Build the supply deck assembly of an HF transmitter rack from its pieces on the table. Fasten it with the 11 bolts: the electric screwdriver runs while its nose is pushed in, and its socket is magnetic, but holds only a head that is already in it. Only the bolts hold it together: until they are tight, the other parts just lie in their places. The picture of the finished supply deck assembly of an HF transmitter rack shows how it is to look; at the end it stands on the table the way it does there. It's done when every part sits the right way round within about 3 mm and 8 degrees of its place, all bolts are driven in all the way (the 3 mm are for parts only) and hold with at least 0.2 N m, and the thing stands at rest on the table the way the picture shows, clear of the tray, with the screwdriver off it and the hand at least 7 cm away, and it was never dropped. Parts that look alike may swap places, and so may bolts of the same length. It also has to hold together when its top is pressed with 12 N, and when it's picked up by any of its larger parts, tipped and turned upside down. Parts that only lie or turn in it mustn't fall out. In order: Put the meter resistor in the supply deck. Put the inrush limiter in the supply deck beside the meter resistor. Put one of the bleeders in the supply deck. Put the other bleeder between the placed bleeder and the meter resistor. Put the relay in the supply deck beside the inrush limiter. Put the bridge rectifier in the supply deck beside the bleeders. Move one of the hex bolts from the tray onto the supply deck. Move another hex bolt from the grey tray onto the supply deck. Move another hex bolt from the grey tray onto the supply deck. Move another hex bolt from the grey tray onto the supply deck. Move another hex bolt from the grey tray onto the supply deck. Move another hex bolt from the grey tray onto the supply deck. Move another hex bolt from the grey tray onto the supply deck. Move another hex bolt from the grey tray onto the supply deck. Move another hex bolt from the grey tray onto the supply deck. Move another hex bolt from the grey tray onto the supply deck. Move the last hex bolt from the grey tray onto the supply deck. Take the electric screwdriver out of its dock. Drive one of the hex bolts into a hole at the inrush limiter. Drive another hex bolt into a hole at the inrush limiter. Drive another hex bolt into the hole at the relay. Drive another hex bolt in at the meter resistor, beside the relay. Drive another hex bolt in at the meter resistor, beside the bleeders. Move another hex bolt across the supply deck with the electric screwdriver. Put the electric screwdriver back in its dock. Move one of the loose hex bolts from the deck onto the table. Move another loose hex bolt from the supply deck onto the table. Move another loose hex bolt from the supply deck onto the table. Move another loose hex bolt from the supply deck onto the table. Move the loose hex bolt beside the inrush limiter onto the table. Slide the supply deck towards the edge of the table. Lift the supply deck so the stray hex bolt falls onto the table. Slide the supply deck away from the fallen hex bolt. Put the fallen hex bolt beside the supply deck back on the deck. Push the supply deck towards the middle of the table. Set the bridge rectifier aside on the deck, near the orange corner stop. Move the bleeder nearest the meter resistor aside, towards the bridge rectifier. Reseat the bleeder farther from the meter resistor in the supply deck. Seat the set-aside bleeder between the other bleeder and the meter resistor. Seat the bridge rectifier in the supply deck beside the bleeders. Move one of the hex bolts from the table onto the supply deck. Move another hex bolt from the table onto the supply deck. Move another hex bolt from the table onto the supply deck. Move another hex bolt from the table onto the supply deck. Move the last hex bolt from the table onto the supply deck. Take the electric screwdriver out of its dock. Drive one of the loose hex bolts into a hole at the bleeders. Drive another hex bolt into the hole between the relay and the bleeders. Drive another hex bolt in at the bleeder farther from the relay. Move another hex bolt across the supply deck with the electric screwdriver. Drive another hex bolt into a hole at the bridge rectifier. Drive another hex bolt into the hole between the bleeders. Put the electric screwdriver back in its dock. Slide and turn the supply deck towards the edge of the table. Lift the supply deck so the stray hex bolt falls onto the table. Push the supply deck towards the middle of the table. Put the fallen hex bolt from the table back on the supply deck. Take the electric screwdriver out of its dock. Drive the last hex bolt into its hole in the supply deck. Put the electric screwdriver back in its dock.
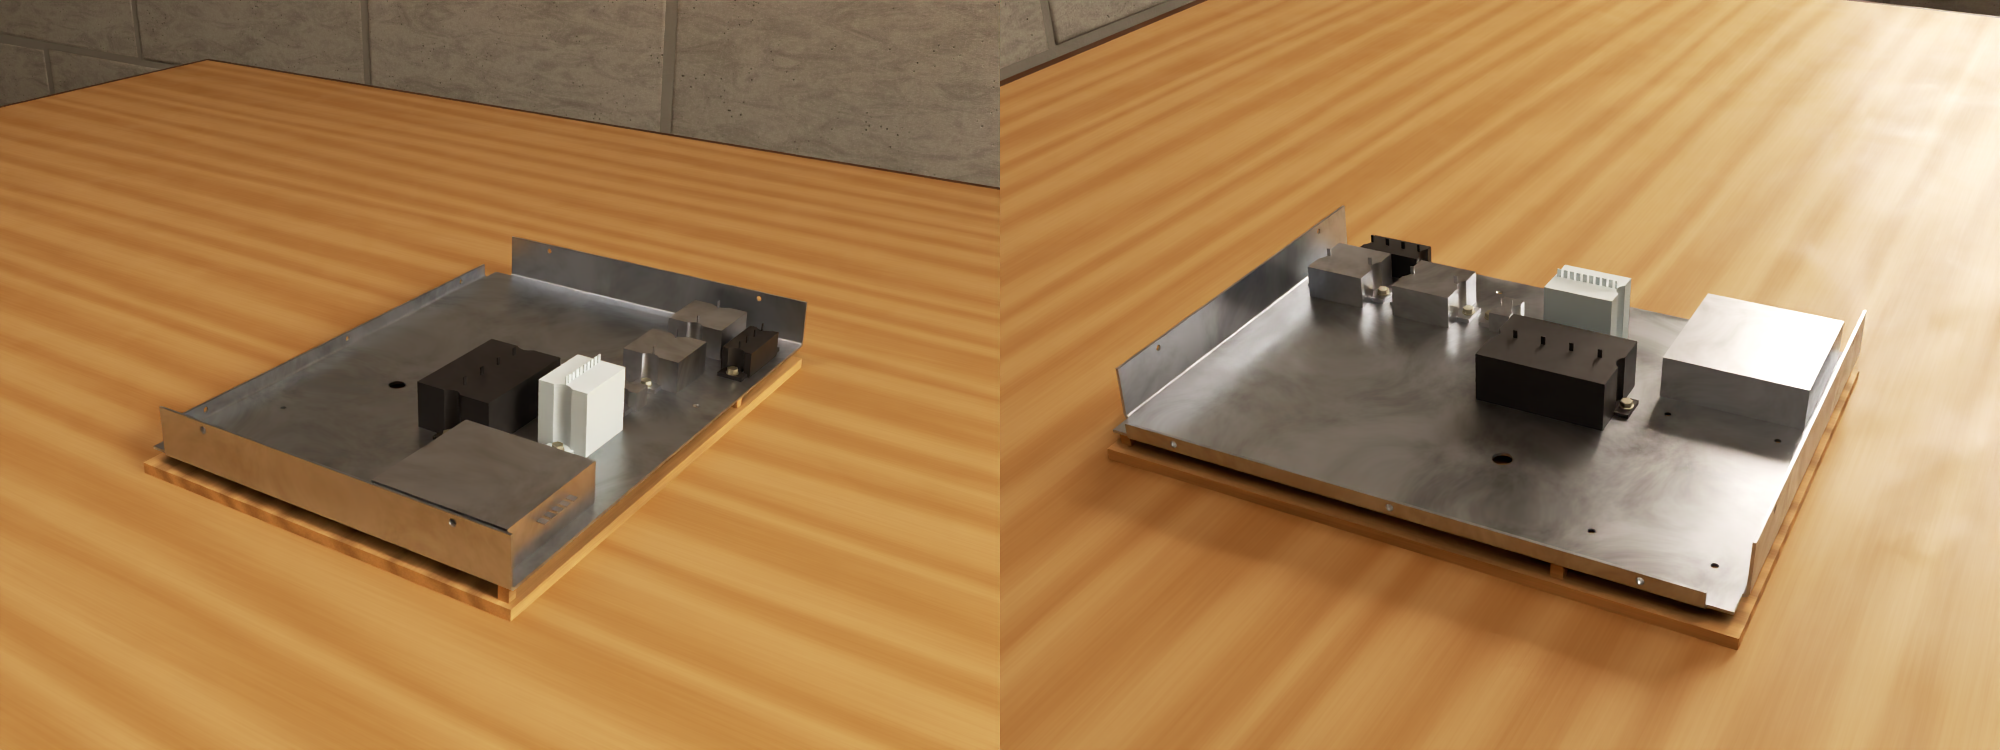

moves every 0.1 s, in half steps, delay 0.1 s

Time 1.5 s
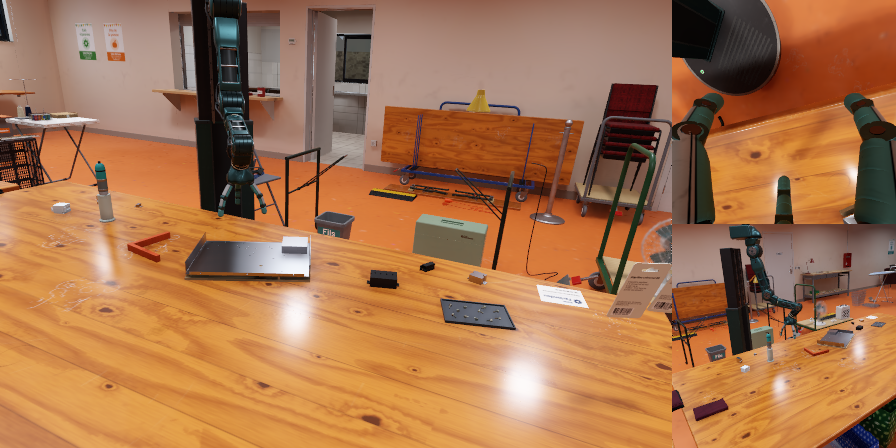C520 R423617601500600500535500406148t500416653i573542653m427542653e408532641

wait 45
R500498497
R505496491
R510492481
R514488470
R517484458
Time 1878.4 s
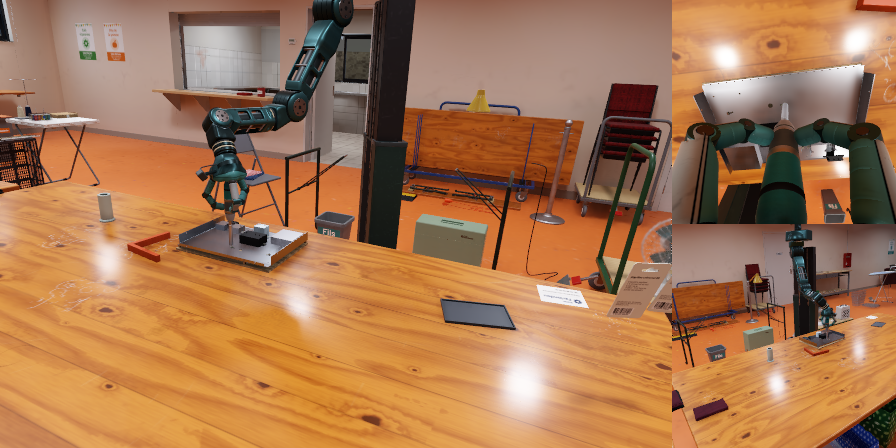C520 R433594525502600501451501587024t500479634i518510634m483510633e467527588

R504466507i487504495m514482484
R504474507i487504495m514482484
R501482504i487504495m514482484
R503492503502500499500i487504495m514482484
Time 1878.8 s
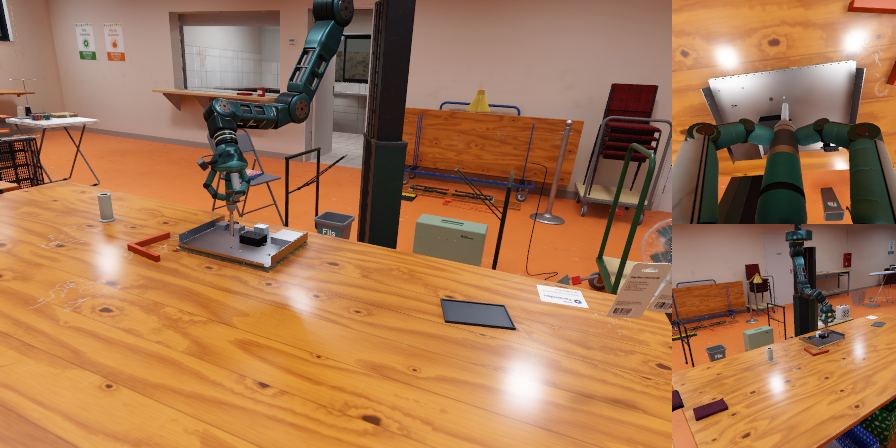C520 R433588527502600501451501587024t500479634i518510634m483510633e468529590

R500496500i487504495m514482484
Ri487504495m514482484
Ri487504495m514482484
Ri487504495m514482484
Ri487504495m514482484
Ri487504495m514482484
Ri486504495m514482484
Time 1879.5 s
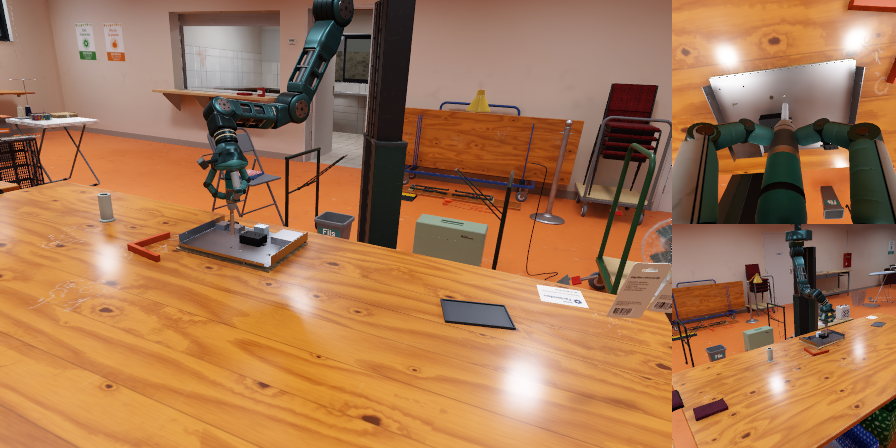C520 R433588527503600501451500587024t500479634i518510634m483510633e468528590

Ri486504495m514482484
Ri486504495m514482484
Ri486504495m514482484
Ri486504494m514482484
Ri486504494m514482484
Ri486504494m514482484
Ri486504494m514482484
Ri486504494m514482484
Ri486504494m514482484
Ri486504494m514482484
Ri486504494m514482484
Ri486504494m514482484
Ri486504494m514482484
Ri486504494m514482484
Ri486504494m514482484
Ri486504494m514482484
Ri486504494m514482484
Ri486504494m514482484
Ri486504494m514482484
Ri486504494m514482484
Ri486504494m514482484
Ri486504494m514482484
Ri486504494m514482484
Ri486504494m514482484
Ri486504494m514482484
Ri486504494m514482484
Ri486504494m514482484
Ri486504494m514482484
Ri486504494m514482484
Ri486504494m514482484
Ri486504494m514482484
Ri486504494m514482484
R500500500i486504494m514482484
R500506500i486504494m514482484
R497516497i486504494m514482484
R496526493i486504494m514482484
R498530491i486504494m514482484
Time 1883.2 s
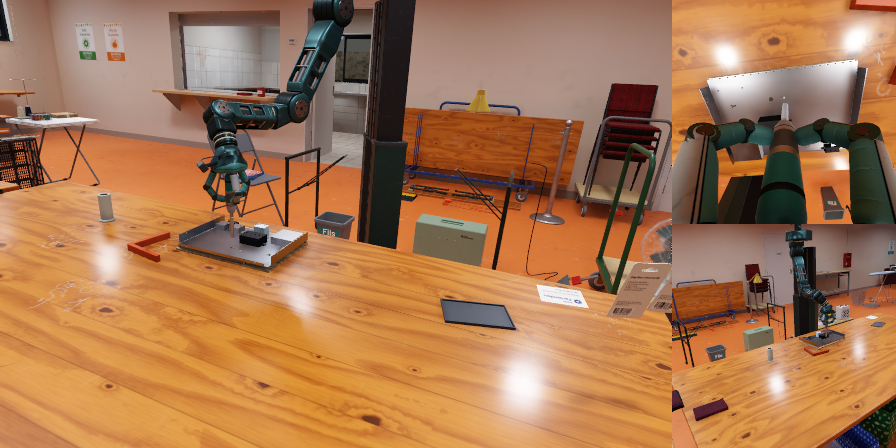C520 R433590526503600501451500587024t500479634i518510634m483510633e468528589

R499524493i486504494m514482484
R499514496i486504494m514482484
Ri486504494m514482484
R500500500i486504494m514482484
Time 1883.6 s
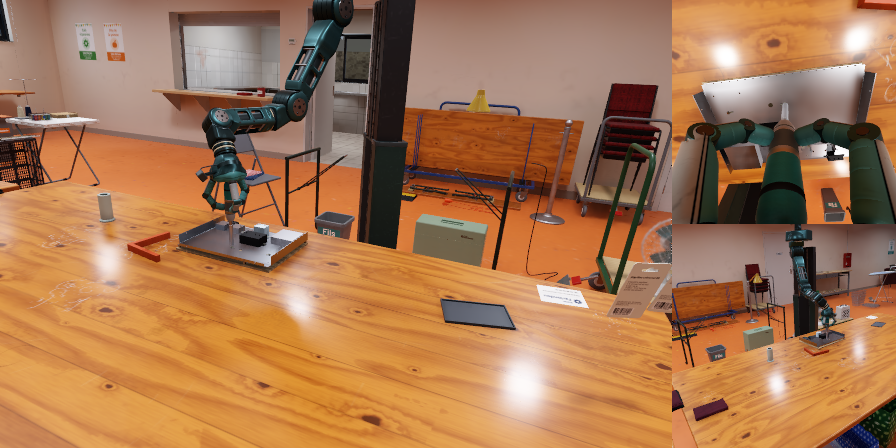C520 R433595525503600501451500587024t500479634i518510634m483510633e467527587

Ri486504494m514482484
Ri486504494m514482484
Ri486504494m514482484
Ri486504494m514482484
Ri486504494m514482484
R502500499i486504494m514482484
R502502499i486504494m514482484
R502504499i486504494m514482484
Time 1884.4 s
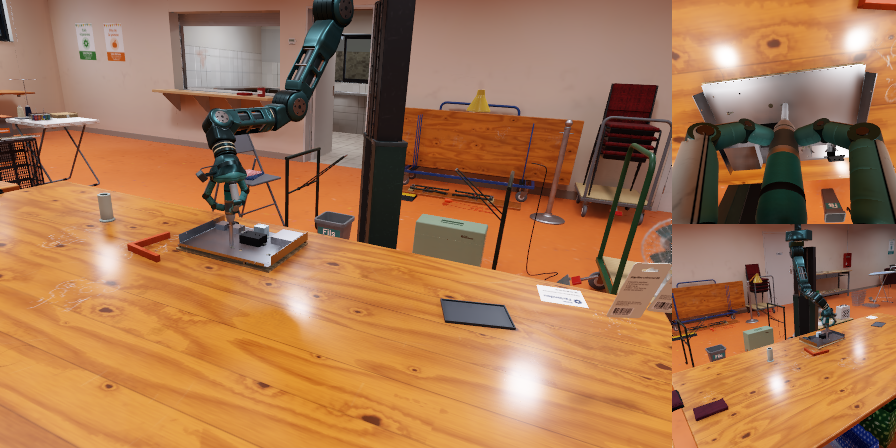C520 R433595525503600501451500587024t500479634i518511634m483510633e467527587

R502506499i486504494m514482484
Ri486503494m514482484
Ri486503494m514483485
Ri486503494m514483485
